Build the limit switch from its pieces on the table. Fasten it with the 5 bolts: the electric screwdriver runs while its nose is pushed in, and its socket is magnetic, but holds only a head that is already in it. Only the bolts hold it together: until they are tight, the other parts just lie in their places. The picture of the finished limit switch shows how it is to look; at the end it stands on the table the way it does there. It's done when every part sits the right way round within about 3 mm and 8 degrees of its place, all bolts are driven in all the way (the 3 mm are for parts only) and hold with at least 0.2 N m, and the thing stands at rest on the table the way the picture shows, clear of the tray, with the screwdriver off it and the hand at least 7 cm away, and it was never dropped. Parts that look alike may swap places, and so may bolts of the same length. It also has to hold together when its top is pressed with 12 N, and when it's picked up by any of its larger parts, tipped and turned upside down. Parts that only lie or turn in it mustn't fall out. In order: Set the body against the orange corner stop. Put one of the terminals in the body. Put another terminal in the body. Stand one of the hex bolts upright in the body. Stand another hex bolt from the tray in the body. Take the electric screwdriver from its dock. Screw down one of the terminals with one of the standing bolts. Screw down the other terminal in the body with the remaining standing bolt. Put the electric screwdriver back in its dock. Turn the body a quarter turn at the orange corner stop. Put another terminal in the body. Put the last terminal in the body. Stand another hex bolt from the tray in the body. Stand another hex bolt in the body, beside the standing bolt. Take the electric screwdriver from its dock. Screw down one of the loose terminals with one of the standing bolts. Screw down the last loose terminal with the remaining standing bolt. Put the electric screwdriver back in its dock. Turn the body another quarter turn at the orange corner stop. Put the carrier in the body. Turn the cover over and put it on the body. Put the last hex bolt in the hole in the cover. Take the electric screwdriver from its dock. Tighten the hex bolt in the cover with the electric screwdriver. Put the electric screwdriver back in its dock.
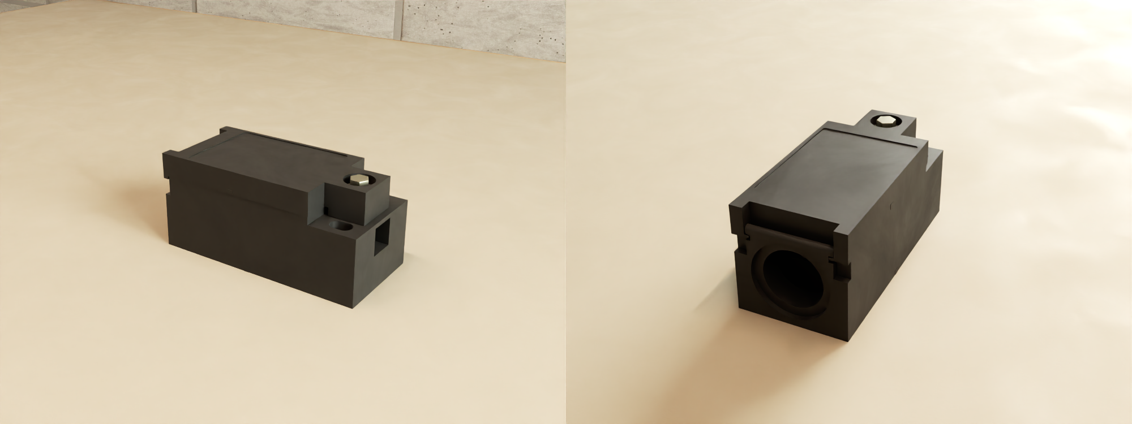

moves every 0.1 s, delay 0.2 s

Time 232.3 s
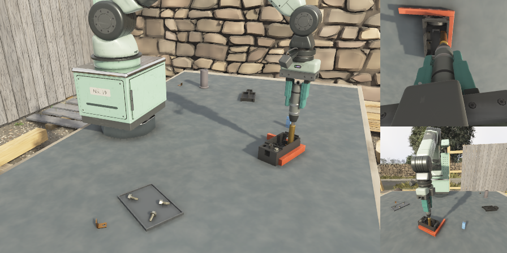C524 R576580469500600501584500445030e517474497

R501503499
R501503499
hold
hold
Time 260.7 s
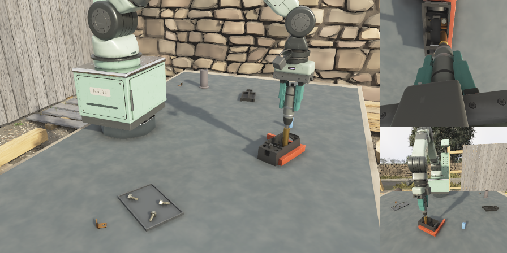C524 R571581464500600500584500446030e510472484

R501503499
R500502499
R500502499
R501502499
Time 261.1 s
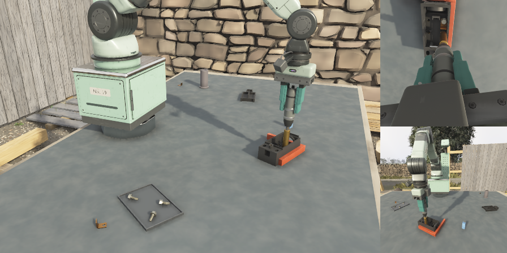C524 R571582463499600500584501446030e511473484

hold
hold
hold
hold
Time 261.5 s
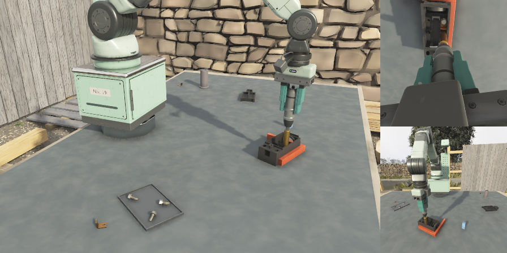C524 R571582463499600501584502446030e511473483

hold
R500502499
R500505499
R500507499
R500507500
R500506499
R500507499
R500508499
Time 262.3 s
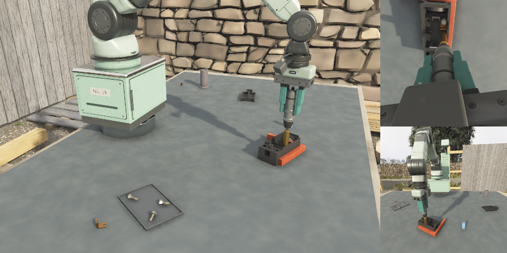C524 R571583463499600501584501446030e511474483

hold
R500509499
hold
hold
